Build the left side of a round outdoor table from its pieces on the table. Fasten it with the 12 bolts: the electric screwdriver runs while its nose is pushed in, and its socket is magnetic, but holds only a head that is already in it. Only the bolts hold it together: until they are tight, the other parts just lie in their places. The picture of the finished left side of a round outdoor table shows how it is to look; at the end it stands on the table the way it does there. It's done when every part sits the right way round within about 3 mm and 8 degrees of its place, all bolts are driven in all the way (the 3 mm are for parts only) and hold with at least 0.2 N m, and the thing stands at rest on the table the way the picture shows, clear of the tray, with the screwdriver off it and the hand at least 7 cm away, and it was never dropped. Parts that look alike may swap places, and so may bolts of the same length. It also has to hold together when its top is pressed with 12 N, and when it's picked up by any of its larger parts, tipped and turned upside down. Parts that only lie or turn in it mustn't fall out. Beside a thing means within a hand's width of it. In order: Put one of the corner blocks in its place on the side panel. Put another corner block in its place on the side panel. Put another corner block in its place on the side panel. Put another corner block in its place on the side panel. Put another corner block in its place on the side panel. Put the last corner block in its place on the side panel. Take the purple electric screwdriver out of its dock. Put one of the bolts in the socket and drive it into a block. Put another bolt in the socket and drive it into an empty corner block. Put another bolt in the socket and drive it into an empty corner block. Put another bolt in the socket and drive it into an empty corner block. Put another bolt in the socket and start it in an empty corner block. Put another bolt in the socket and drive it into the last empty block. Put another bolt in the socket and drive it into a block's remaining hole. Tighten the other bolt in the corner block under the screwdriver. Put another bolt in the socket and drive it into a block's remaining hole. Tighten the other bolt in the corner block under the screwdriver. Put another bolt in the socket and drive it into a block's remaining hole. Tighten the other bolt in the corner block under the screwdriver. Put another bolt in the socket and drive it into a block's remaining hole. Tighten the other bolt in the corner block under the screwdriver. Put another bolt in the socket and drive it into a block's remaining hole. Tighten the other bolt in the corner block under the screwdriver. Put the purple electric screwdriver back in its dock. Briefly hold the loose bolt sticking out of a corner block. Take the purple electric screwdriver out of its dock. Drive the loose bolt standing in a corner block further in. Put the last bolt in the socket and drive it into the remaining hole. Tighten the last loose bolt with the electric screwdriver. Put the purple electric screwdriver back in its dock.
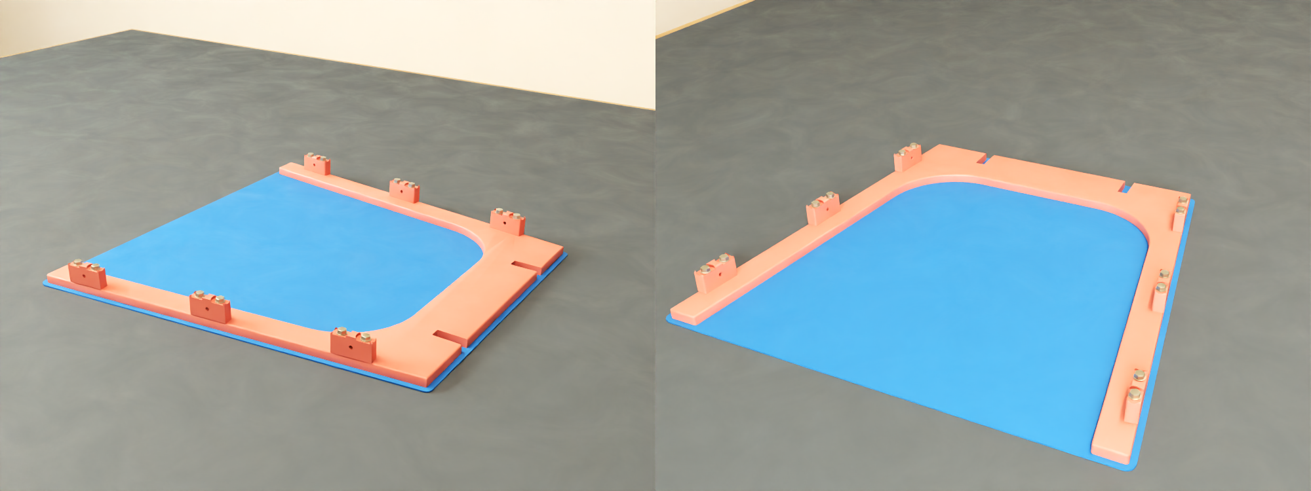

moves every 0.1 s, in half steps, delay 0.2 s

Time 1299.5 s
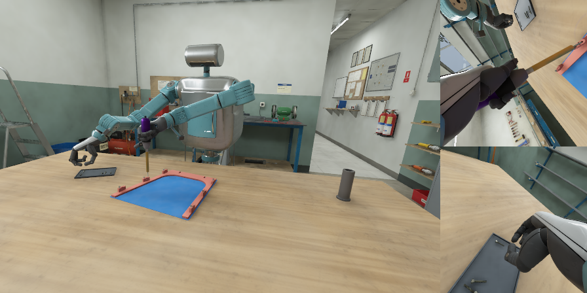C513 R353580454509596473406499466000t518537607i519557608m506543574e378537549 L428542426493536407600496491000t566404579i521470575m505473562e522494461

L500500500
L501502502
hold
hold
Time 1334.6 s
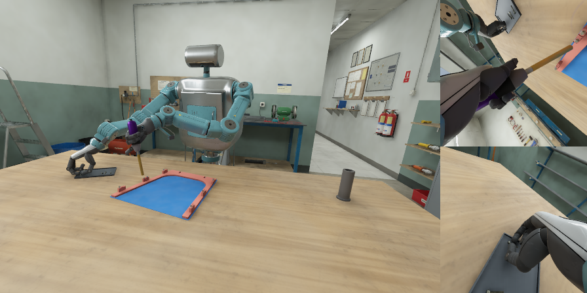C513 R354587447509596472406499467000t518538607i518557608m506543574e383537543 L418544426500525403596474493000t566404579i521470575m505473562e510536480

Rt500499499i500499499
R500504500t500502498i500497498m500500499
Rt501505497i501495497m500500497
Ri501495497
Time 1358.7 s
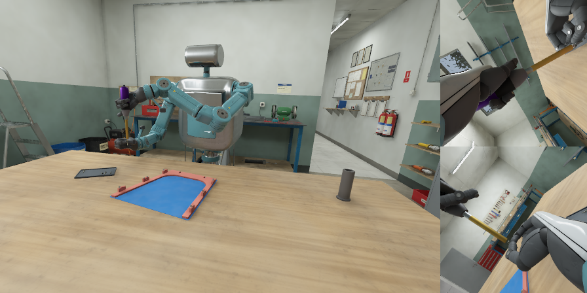C513 R401551459557481420419500442000t518540606i519552607m507545563e397561582 L395513449461535415590495457000t566404579i521470575m505473562e499524477

hold
L500500500
L499500498
hold
L498500501
hold
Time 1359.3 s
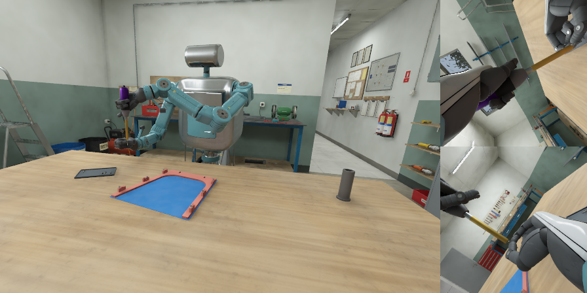C513 R401551459557481420419500442000t518540606i519552607m507545563e397561582 L395514448461535415590495457000t566404579i521470575m505473562e499524477

L500502500
L500502500
hold
L499500503
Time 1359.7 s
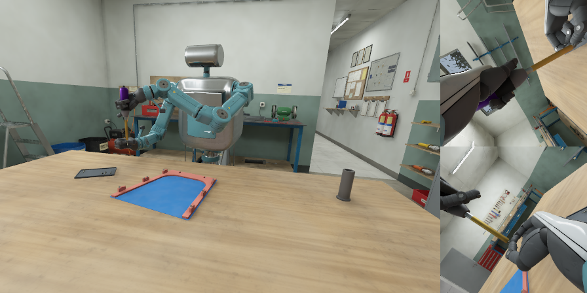C513 R401551459557481420419500442000t518540606i519552607m507545563e397561582 L395514448461535415590495457000t566404579i521470575m505473562e499524477

hold
hold
hold
L500500500
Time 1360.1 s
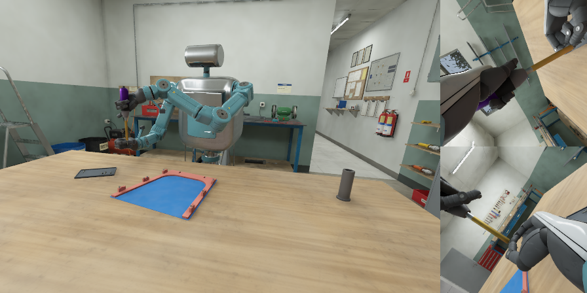C513 R401551459557481420419500442000t518540606i519552607m507545563e397561582 L395514449461535415590495457000t566404579i521470575m505473562e499525478

hold
L498500501
hold
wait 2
L500498500
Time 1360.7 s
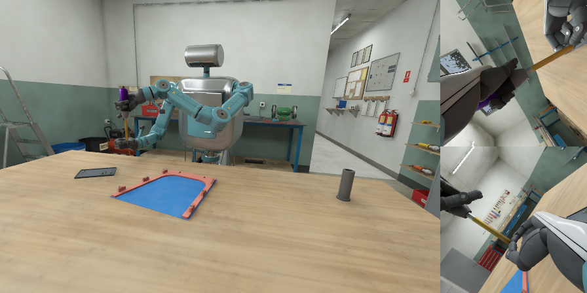C513 R401551459557481420419500442000t518540606i519552607m507545563e397561582 L394515449461535415590495457000t566404579i521470575m505473562e499525478

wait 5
L500496500
hold
hold
hold
hold
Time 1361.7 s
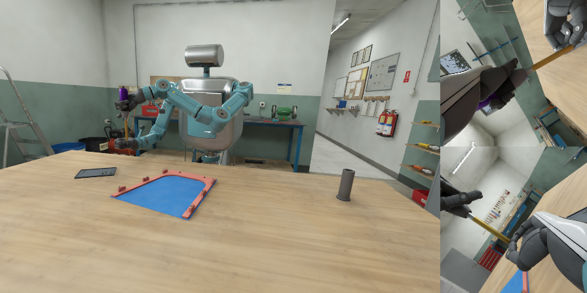C513 R401551459557481420419500441000t518540606i519552608m507545563e397561582 L395515448461535415590495457000t566404579i521470575m505473563e499524478

hold
L501496502503500501500
hold
L500498500
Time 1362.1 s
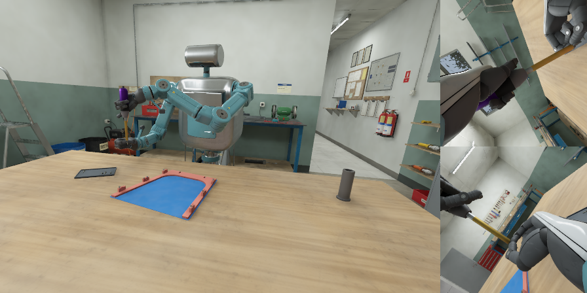C513 R401551459557481420419500442000t518540606i519552608m507545563e397561582 L395514449461535415590495457000t566405579i521470575m505473562e499524478

hold
hold
hold
hold
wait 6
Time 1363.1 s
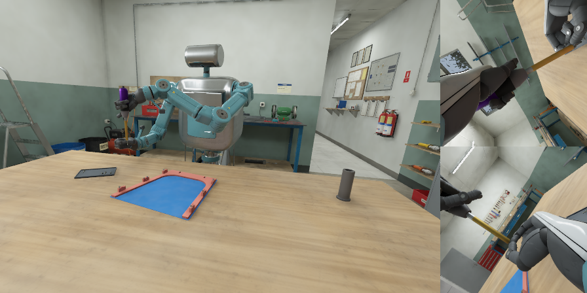C513 R401551459557481420419500441000t518540606i519552608m507545563e397561582 L394514448461535415590495457000t566405579i521470575m505473563e499525478

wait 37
Rt500504498i501496498m500500499
Rt500502499i500498499
Rt500499500i500501500m500500501
Rm500500501 L501496502
Rt500498500i500502500
Rt500497500i500503500
Rt500495500i499506500
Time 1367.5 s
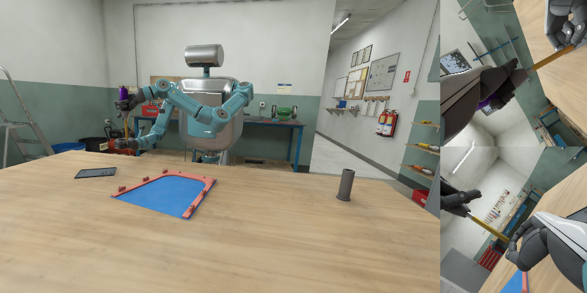C513 R401551459557481420419500441000t518539606i519553608m507545564e397561582 L395514449461535415590495457000t566405579i521470575m505473562e499524477

R500500500t500494501i499508500m500499505
Ri499506500m499500506 L500500500
Rm499500506
Rt500499500m499499505
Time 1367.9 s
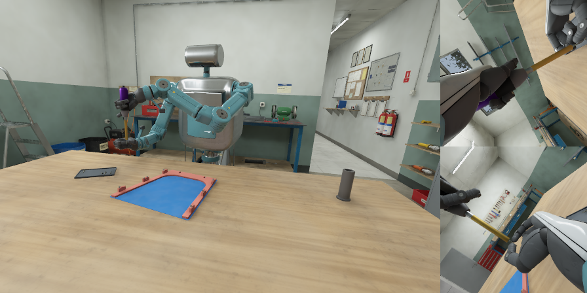C513 R401552459557481420419500441004t518534606i518560608m507545566e397561582 L395514449461535415590496457000t566405579i521470575m505473562e499524478

Rm500499504 L500498500
Ri500499500m500499504 L500496500
Rm500500502 L500488500
L502482499
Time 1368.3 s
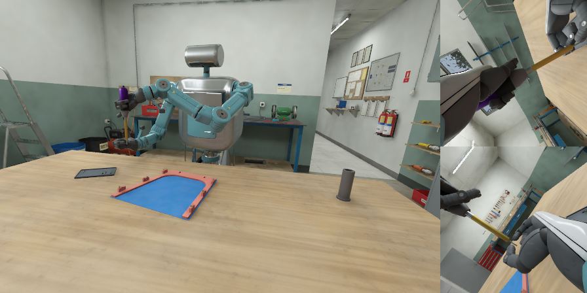C513 R401551459557481420419500441006t518532606i518562608m506544572e397561582 L394514448461535415590496457000t566405579i521470575m505473562e499524478

R497500503 L507484490500496500500
R493504510 L513492479500492500500
R486508517 L517508464502488499500
R478510525503500501500t500501500i500498500 L523526453502484499500
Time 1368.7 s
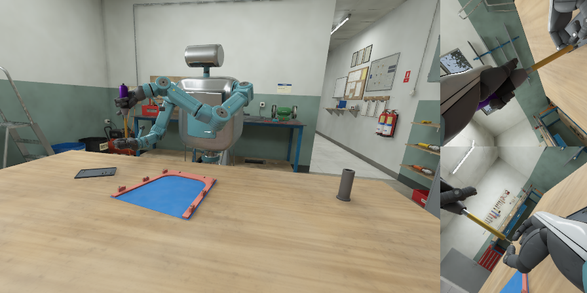C513 R401552459557481420419500442005t518532606i518562608m506543574e396561583 L395511447462535414591496458000t566405579i521470575m505473562e499523477

R472512530508502503500i500499500 L527544442500480500500
R469514529512502508500t500503499i500497499m500500499 L531558436502478499500
R468516521518502512500t500505498i501496498m500500497 L533562435502478499500
R465516511524502514500t500506497i501495497m500500497 L534562434500478500500
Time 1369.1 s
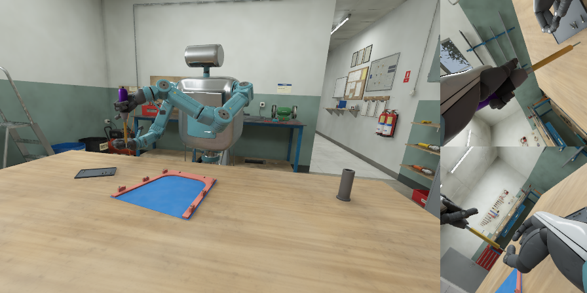C513 R396554465557485419418501442004t518533606i518561608m506543574e392559589 L401518436474535410595496470000t566405579i521470575m505473562e502527477

R467514504527502516500i501496498m500500497 L531554442500480500500
R467512499530504519500t500503499m500500497 L527544453502484499500
R465512496532504519500i500498500m500500497 L520532467502488499500
R465514496532504519500t500501500i500498500m500500497 L514520476500490500500
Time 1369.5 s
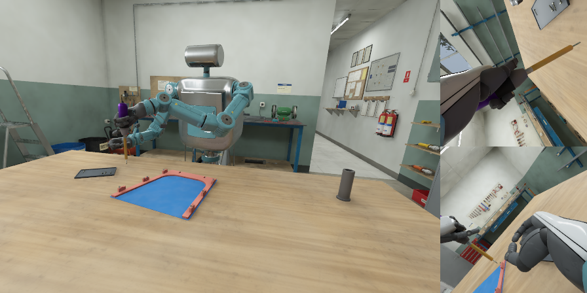C513 R389558466556506418417502444000t518539604i519556605m506543570e391559591 L408531422488535407599496485000t566405579i521470575m505473562e504531479

R467514495530504519500t500501500i500498500m500500497e481492482 L506508489
R469514494530504519500t499497503i499503503m500500502
R469512494530504519500
R471514493532504519500t500497502
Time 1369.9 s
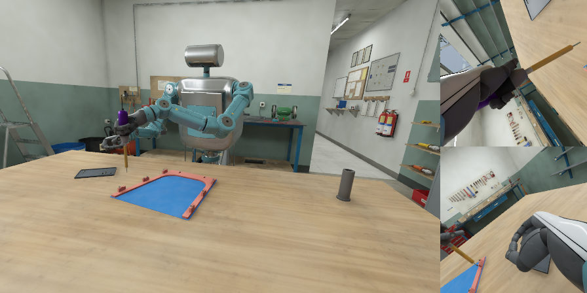C513 R381563466551533421415503447000t518540604i519554605m506543566e388557587 L411535418493535407599496491000t566405579i521470575m505473562e505532479

R471516493532504519500i500501500m500500502
R470514491532502519500m500500502
R468512492532502519500m500500502
R468514492530504519500m500500502
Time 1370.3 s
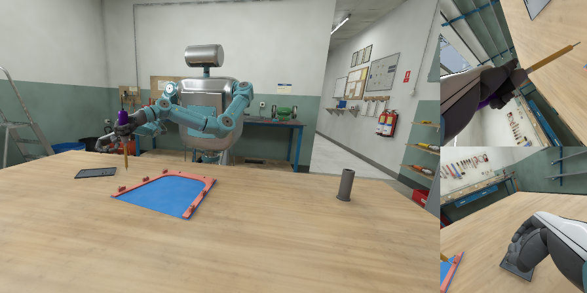C513 R374567465543557430414504450000t518537606i518558608m506543570e383555581 L411535418493535407599495491000t566405579i521470575m505473562e505532479

R471514493530504519500m500500502
R473514492531504517500m500500502
R470512491531504517500m500500502 L500500500
R470512491530504519500
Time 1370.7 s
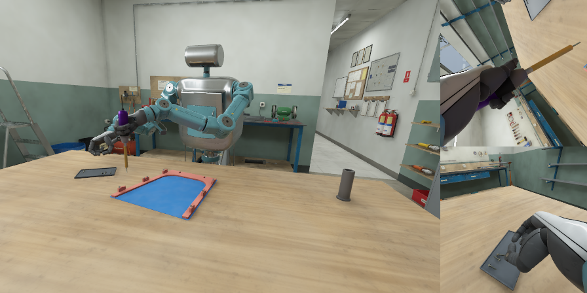C513 R367571464532577445412503453000t518537606i519558608m506543572e380551572 L411535418493535407599495491000t566405579i521470575m505473562e505532479

R472512491530502519500
R472512491532502519500m500501501
R472514491532504519500
R472516491530504519500
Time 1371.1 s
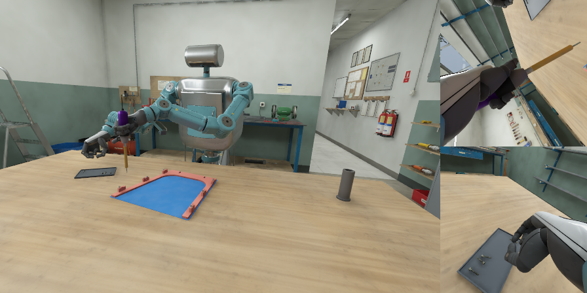C513 R360574462520591464411502455000t518537606i519558608m506543574e378546561 L411535418493535407599495491000t566405579i521470575m505473562e505532479

R474516492527504516500
R478514494524502514500
R485512496518502512500
R489510496510502509500
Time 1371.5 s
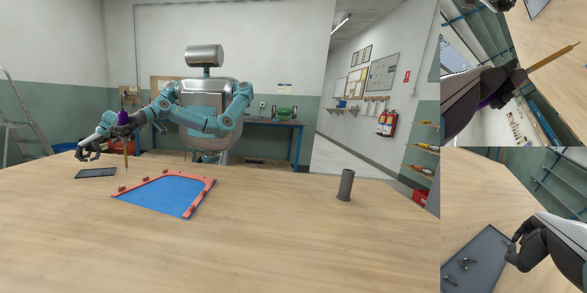C513 R354578461507598484409500458000t518537606i519558608m506544574e379541551 L411535418493535407599495491000t566405579i521470575m505473562e505532479

R495506498504500505500
hold
hold
hold
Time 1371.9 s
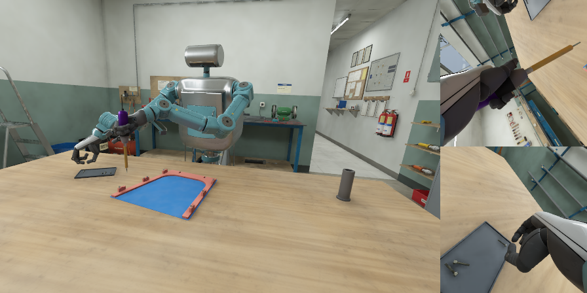C513 R351580461502600491409498458000t518537606i519558608m506544574e379540549 L411535418493535407599495491000t566405579i521470575m505473562e505532479

hold
hold
hold
hold
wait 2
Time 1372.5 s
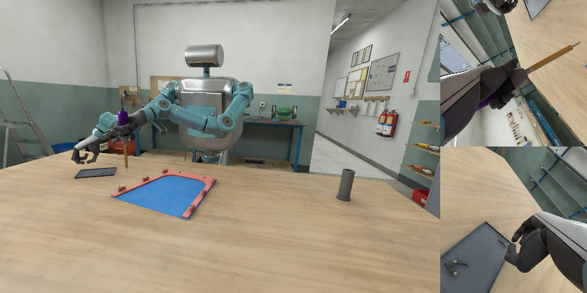C513 R351580461502600491409498458000t518537606i519558608m506544574e379540549 L411535418493535407599495491000t566405579i521470575m505473562e505532479

hold
hold
hold
hold
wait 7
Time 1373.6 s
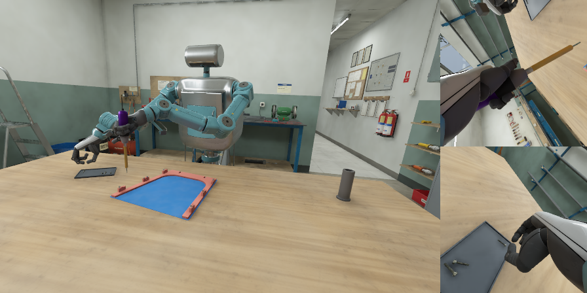C513 R351580461502600491409498458000t518537606i519558608m506544574e379540549 L411535418493535407599495491000t566405579i521470575m505473562e505532479

hold
hold
hold
hold
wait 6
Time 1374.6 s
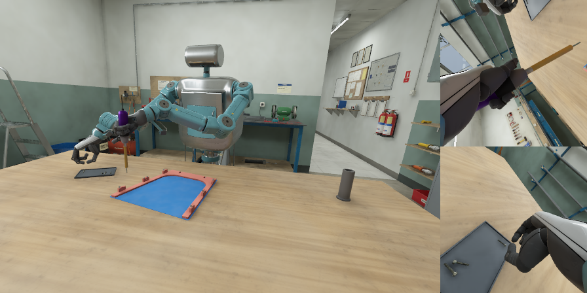C513 R351580461502600491409498458000t518537606i519558608m506544574e379540549 L411535418493535407599495491000t566405579i521470575m505473562e505532479

hold
hold
hold
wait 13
L502500495
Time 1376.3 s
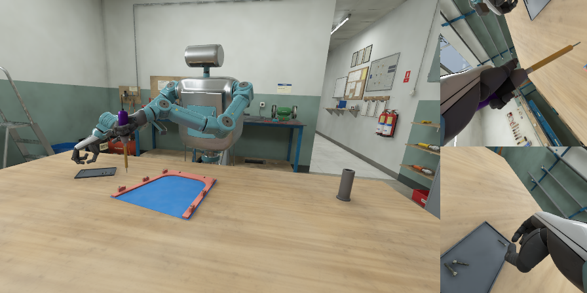C513 R351580461502600491409498458000t518537606i519558608m506544574e379540549 L411535418493535407599495491000t566405579i521470575m505473562e505532479

L503502488
L507506475
L509508461
L511510451
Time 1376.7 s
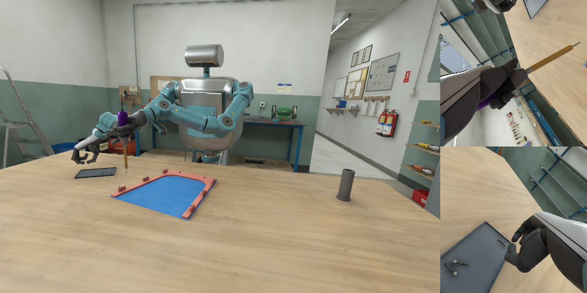C513 R351580461502600491409498458000t518537606i519558608m506544574e379540549 L411536415493535407599495491000t566405579i521470575m505473562e505531479

L509512450
L507516462
L505514476
L503512488
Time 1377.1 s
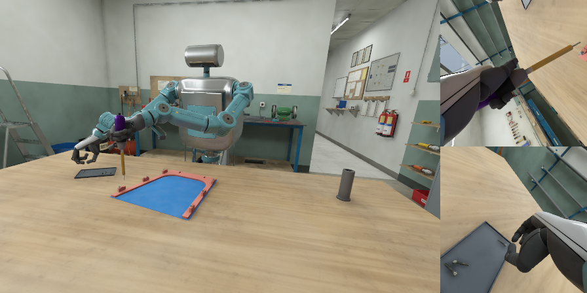C513 R351580461502600491409498458000t518537606i519558608m506544574e379540549 L413539405493535407599495491000t566405579i521470575m505473562e505528477

L502508495
hold
hold
hold
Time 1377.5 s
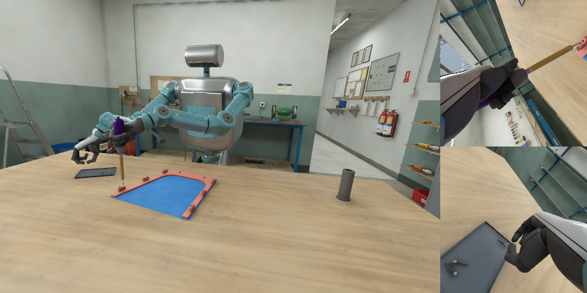C513 R351580461502600491409498458000t518537606i519558608m506544574e379540549 L414541403493535407599495491000t566405579i521470575m505473562e505528477

hold
hold
hold
hold
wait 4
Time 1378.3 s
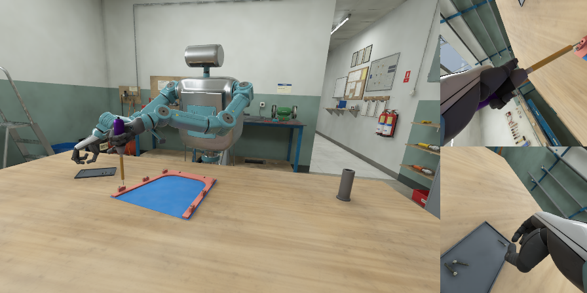C513 R351580461502600491409498458000t518537606i519558608m506544574e379540549 L414541403493535407599495491000t566405579i521470575m505473562e505528477

hold
hold
hold
hold
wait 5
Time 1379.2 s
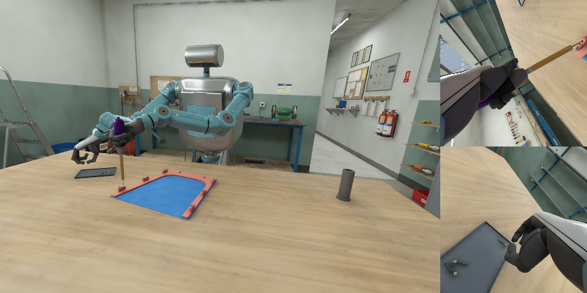C513 R351580461502600491409498458000t518537606i519558608m506544574e379540549 L414541403493535407599495491000t566405579i521470575m505473562e505528477

hold
hold
hold
hold
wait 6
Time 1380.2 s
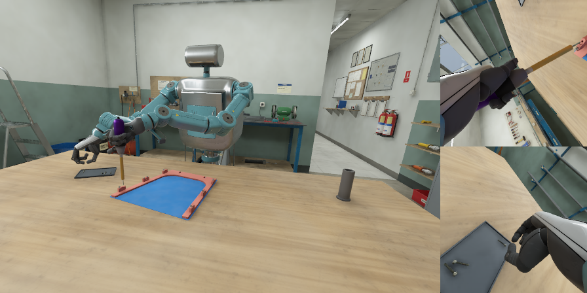C513 R351580461502600491409498458000t518537606i519558608m506544574e379540549 L414541403493535407599495491000t566405579i521470575m505473562e505528477

hold
hold
hold
hold
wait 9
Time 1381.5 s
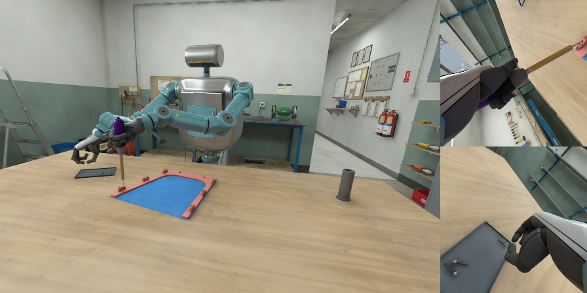C513 R351580461502600491409498458000t518537606i519558608m506544574e379540549 L414541403493535407599495491000t566405579i521470575m505473562e505528477

hold
hold
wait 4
L501502502
L500504500
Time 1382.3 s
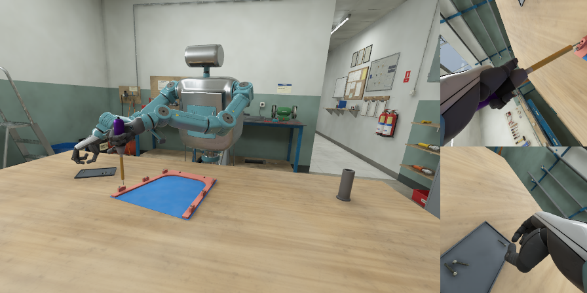C513 R351580461502600491409498458000t518537606i519558608m506544574e379540549 L414541403493535407599495491000t566405579i521470575m505473562e505528477

L502504499
L500502500
L500502500
L500502500
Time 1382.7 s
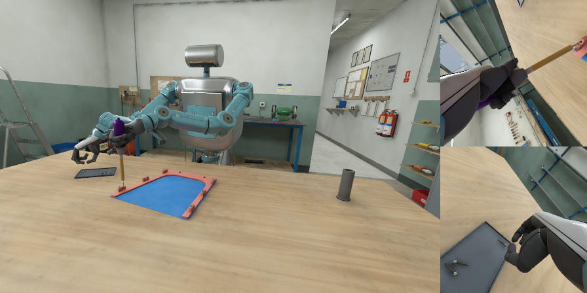C513 R351580461502600491409498458000t518537606i519558608m506544574e379540549 L414542403493535407599495491000t566405579i521470575m505473562e505529477

hold
L503502501
hold
L500500500
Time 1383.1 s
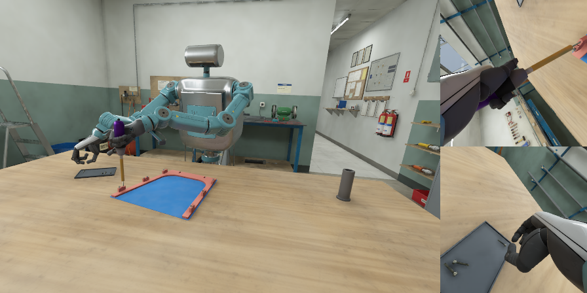C513 R351580461502600491409498458000t518537606i519558608m506544574e379540549 L414543403493535407599495491000t566405579i521470575m505473562e505529477

L498500501
hold
hold
L500502500
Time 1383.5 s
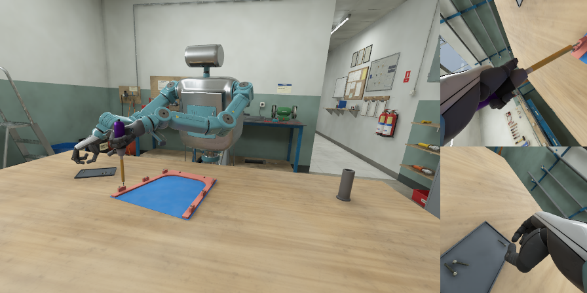C513 R351580461502600491409498458000t518537606i519558608m506544574e379540549 L414543403493535407599495491000t566405579i521470575m505473562e505529477

L500506500
L501506502
L501506502
L500504500
